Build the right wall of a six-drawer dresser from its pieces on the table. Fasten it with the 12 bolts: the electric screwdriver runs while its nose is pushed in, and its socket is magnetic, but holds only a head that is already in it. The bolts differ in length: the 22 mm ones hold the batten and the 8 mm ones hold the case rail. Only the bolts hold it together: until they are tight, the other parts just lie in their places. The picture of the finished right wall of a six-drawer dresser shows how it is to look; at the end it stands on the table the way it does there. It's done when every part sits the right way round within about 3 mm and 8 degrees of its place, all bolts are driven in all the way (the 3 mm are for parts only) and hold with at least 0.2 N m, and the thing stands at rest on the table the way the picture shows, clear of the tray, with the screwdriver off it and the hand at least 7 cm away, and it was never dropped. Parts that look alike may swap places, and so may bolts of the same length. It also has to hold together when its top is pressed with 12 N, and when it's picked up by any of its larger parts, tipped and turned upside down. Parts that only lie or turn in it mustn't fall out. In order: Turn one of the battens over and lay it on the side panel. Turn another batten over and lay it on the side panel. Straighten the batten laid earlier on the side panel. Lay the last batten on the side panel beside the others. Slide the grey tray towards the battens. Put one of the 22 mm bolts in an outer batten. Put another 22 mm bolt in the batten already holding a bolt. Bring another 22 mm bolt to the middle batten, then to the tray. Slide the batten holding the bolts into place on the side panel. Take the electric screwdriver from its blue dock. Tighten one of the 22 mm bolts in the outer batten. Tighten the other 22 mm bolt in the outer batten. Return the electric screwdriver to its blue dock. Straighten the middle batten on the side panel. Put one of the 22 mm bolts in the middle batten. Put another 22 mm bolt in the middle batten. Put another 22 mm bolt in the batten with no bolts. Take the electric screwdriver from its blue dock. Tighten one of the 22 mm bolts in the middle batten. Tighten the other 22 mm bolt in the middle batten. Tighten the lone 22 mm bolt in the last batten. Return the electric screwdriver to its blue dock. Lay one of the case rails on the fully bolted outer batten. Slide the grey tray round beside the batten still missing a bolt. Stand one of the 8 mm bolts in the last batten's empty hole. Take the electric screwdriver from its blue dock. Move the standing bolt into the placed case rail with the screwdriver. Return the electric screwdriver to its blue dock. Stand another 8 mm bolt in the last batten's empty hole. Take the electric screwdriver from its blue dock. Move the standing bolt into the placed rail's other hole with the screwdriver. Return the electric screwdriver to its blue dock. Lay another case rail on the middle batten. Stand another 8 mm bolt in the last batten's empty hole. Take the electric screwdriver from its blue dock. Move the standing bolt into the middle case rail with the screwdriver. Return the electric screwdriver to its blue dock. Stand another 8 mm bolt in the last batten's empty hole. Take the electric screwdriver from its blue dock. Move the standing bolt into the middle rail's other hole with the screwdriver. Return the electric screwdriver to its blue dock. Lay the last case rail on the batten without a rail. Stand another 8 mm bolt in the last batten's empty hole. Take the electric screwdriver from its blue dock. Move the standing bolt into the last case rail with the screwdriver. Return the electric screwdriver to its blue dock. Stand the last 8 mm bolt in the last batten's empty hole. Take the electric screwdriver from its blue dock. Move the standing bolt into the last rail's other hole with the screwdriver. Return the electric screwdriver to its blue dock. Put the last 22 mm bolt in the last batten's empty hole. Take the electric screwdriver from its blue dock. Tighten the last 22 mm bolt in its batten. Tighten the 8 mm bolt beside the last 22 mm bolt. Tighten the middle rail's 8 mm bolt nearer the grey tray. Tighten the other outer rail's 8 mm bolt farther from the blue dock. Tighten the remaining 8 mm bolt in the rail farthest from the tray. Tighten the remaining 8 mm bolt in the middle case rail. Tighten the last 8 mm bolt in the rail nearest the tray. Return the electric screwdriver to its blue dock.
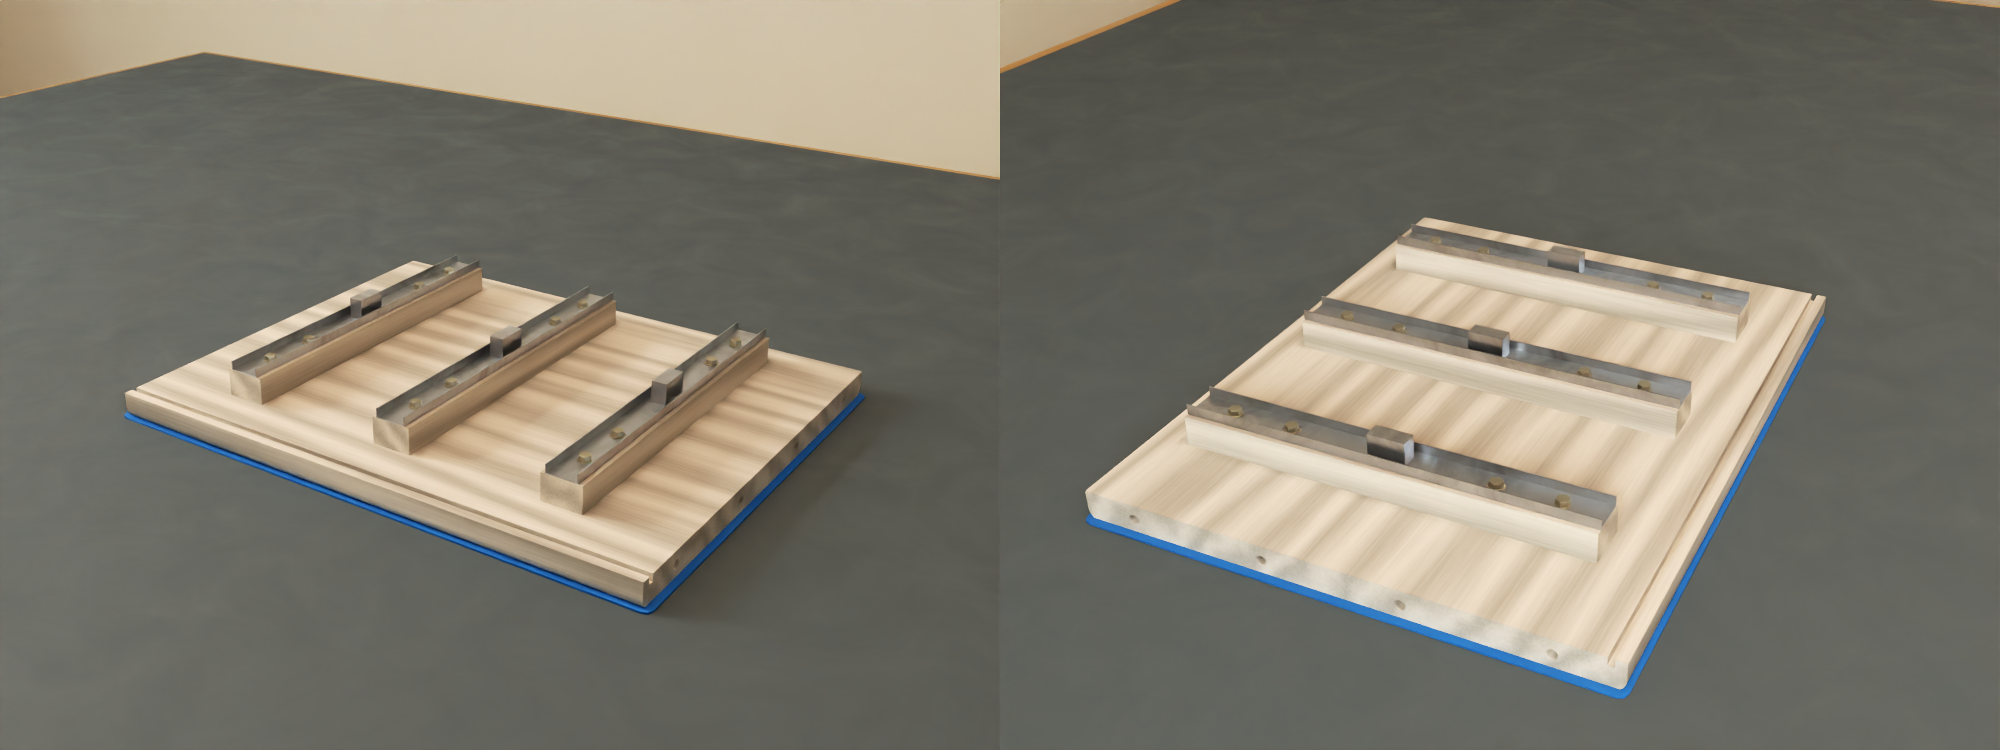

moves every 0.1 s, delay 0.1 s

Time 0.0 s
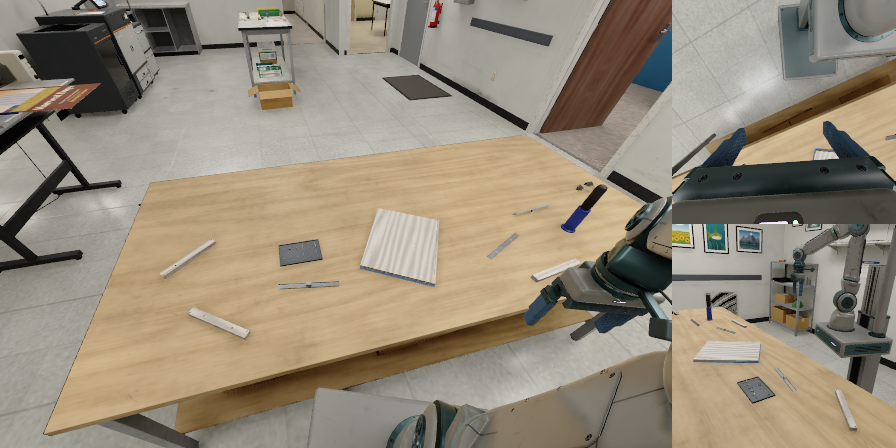C543 R600616308500600499401500511110e542520253 E507544

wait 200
R500501500e501496502
Re502491505
Re503486508
Re504483509
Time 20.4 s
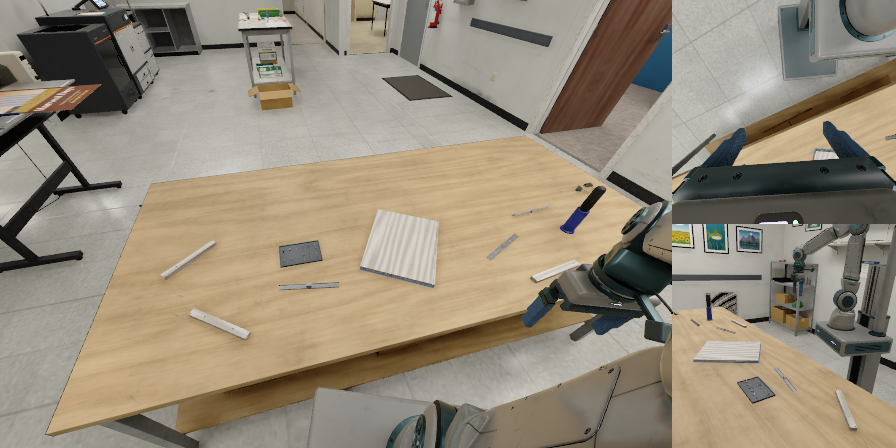C543 R600619308500600499401500511110e543520255 E507544

R500500500e504482509
Re504484509
R500499500e503488507
hold
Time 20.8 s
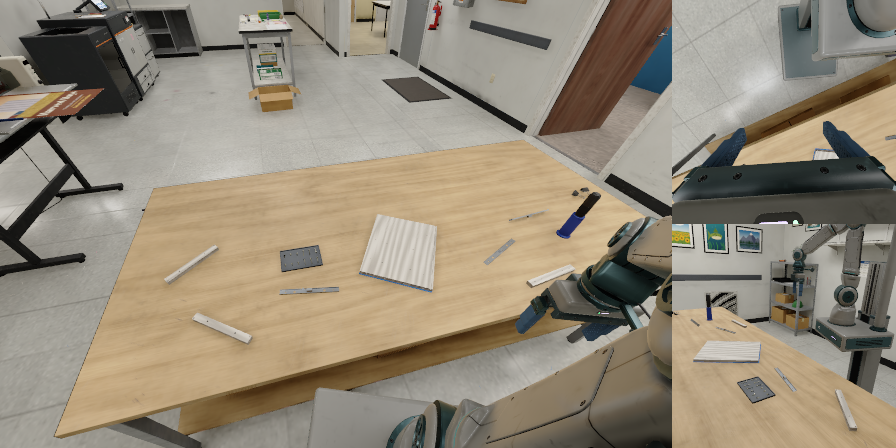C543 R600625308500600499401500511110e544520258 E507544

hold
R500500500
hold
hold
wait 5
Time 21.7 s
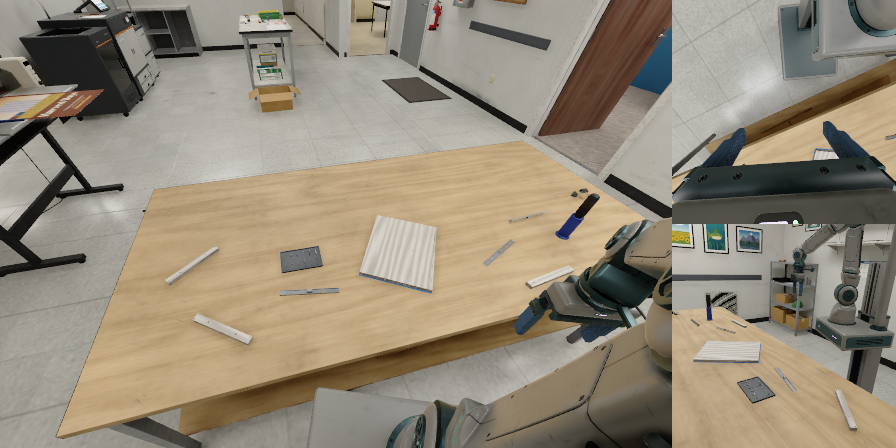C543 R600625308500600499401500511110e544520258 E507544

B498500500
B495500500
B493500500
B496500501
R499500501 B499500505
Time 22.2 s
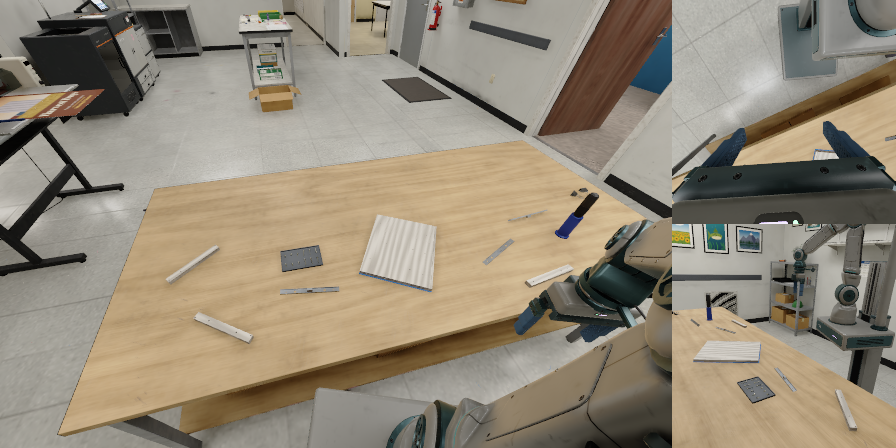C543 R600625308500600499401500511110e544520258 E507544

R498500503500499500500 B500500511
R495500505500498500500 B500500520
R493500506500497500500 B500500528
R492500509500496500500 B500500536
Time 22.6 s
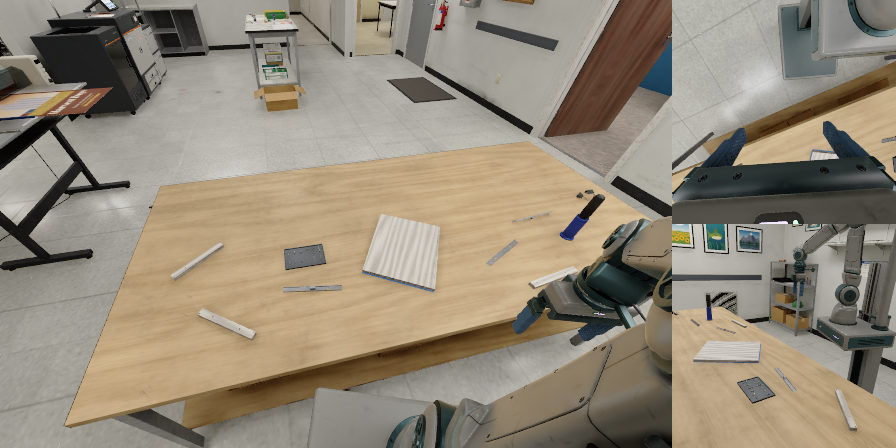C543 R599625309500600500400500509110e544520259 E507544

R492500509500496500500 B500500542
R492499507500496500500 B500500549
R492500506500497500500 B500500555
R492500506500497500500 B500500561
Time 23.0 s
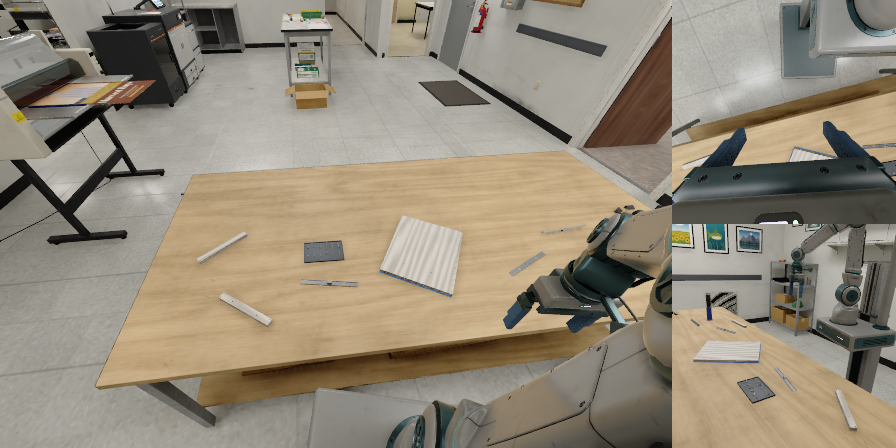C543 R596625312500600499400500504110e543520258 E507544

R493500506500497500500 B500500566
R493500506500497500500 B500500572
R494500506500497500500 B500500577
R494500505500497500500 B500500581
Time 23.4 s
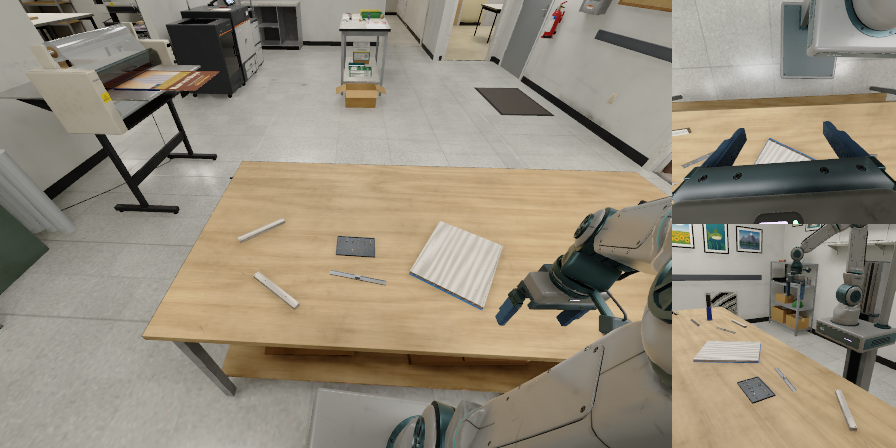C543 R593625315500600499400500500110e543520258 E507544

R494500504 B500500584
R495500503500498500500 B500500587
R496500503 B500500589
R497500502 B500500590
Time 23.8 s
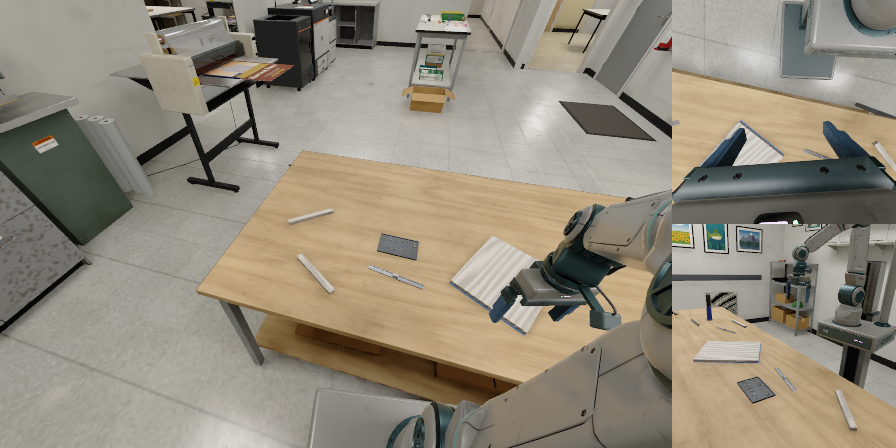C543 R591625316500600499400500496110e543520258 E507544

R498500502500499500500 B500500591
R498500501 B500500592
B500500592
B500500590
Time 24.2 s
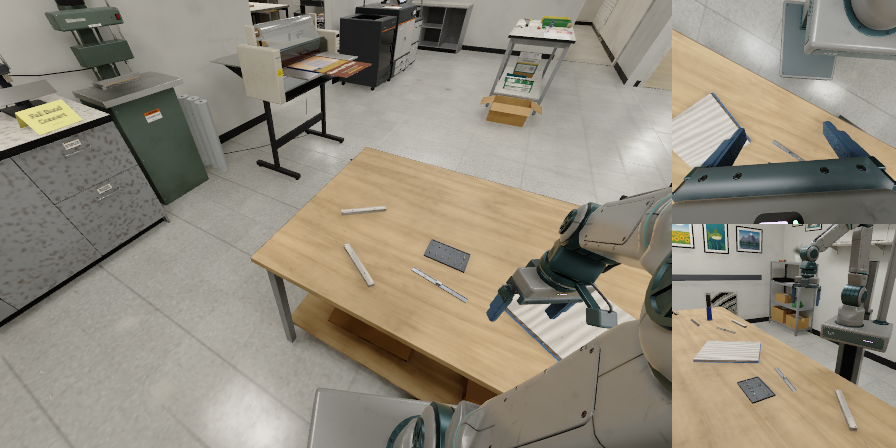C543 R590625317500600499400500495110e543520258 E507544

R501499500 B500500588
R502499499 B500500586
R503500498500501500500 B500500583
R503500497 B500500579
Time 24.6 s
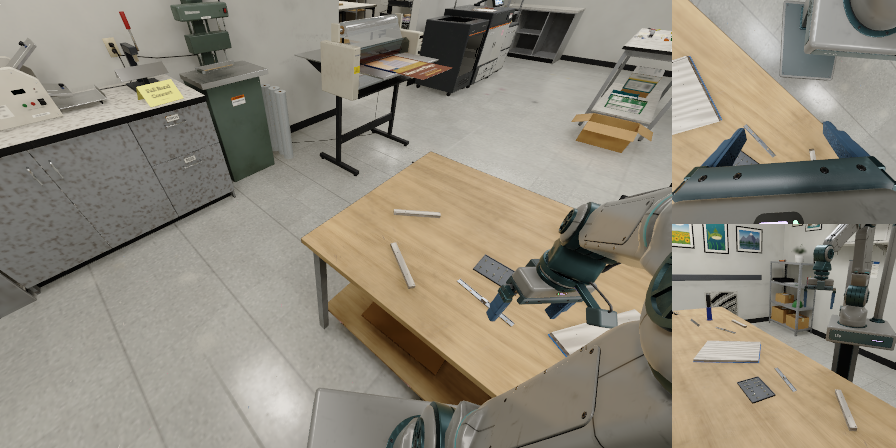C543 R590625317500600499400500495110e543520258 E507544

R504500497500502500500 B500500574
R505500496500502500500 B500500569
R506500496500502500500 B500500563
R506500495500503500500 B500500557
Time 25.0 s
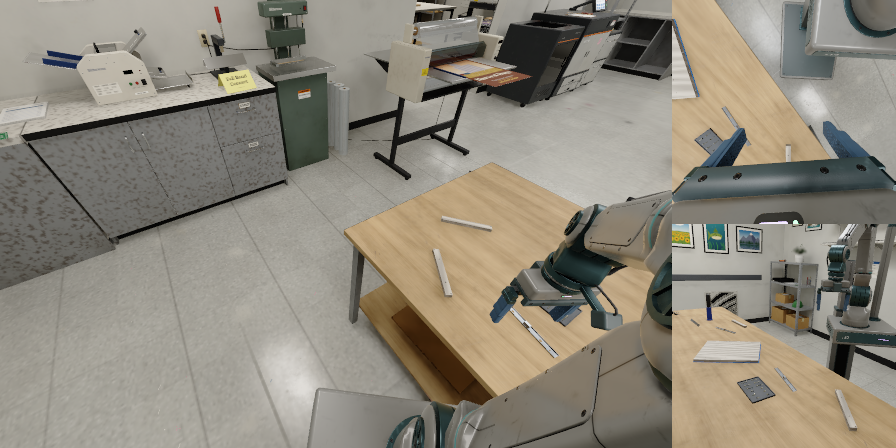C543 R592625315500600499400500498110e543520258 E507544

R507500495500503500500 B500500551
R507500494500503500500 B500500545
R507500494501503500500 B500500538
R507500494500503500500 B500500531
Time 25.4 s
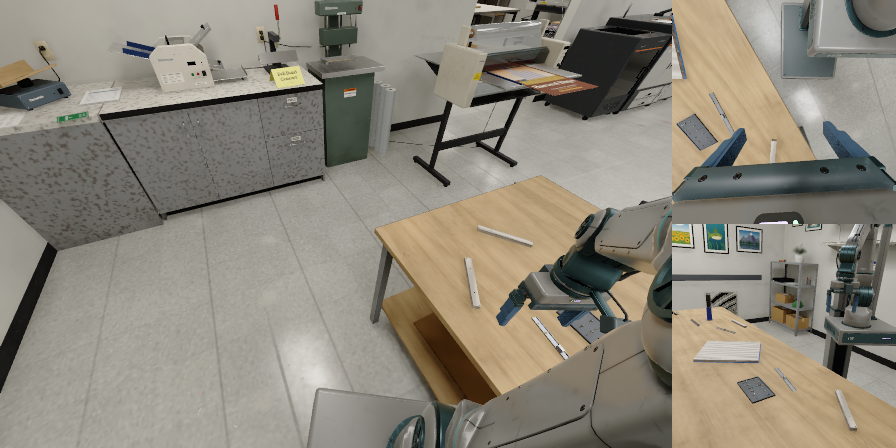C543 R594625313500600499400500502110e543520258 E507544

R508500493500503500500 B500500523
R509500493500504500500 B500500515
R509500492500504500500 B500500507
R508500492500504500500 B506500502
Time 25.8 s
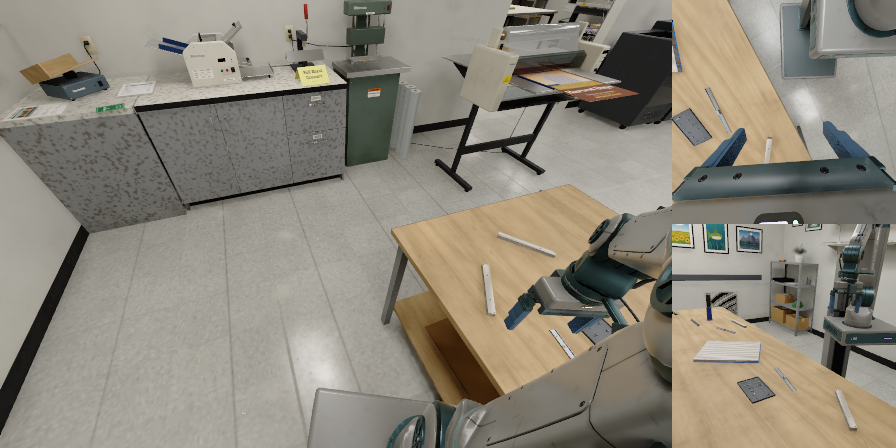C543 R597625311500600499400500506110e544520258 E507544

R507500493500503500500 B519500500
R505500497500502500500 B536500499
R503501500 B549500499
B556500499
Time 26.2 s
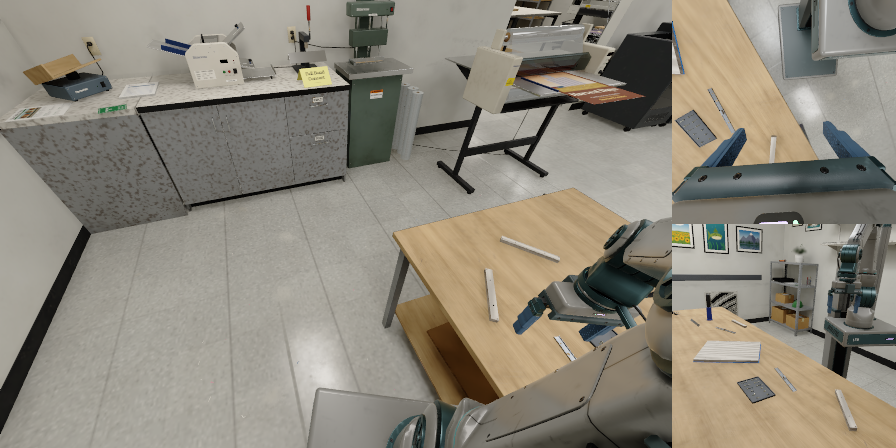C543 R600625308500600500401500511110e544520261 E507544

R500500500 B555500500
B547500500
B532500500
B516500501
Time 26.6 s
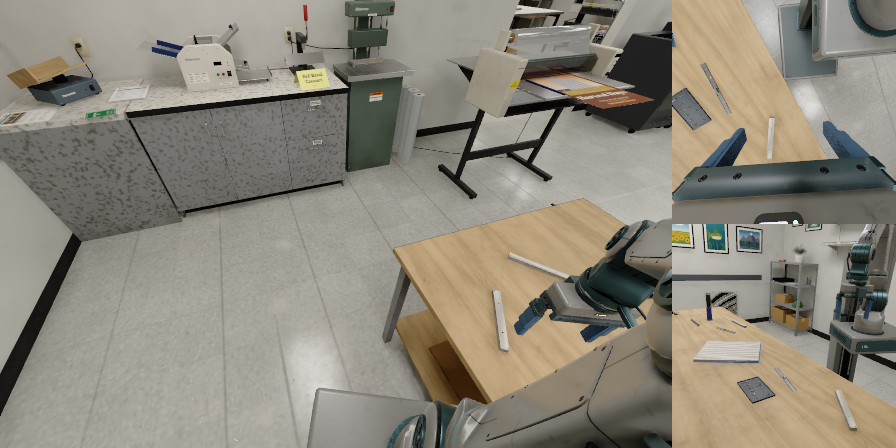C544 R600625308500600499401500511110e544520259 E507544

R499499499 B509500508
R496499503500498500500 B516500523
R490500511500495500500 B530501541
R486501517500493500500 B543502557
